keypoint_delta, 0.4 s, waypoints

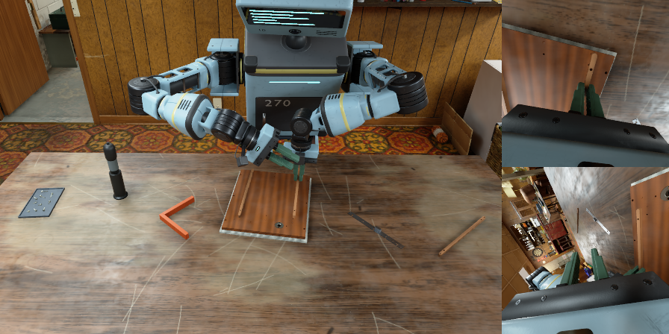R 113 604 911, 86 49 -12, -47 87 17, 23. L 158 773 1072, 0 100 -1, 99 0 -16, 6. Base. Camera 1587, 0 56 83, 100 0 0

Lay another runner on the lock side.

R500500500500500500500500500 L499506500493500501505500499 B500500500
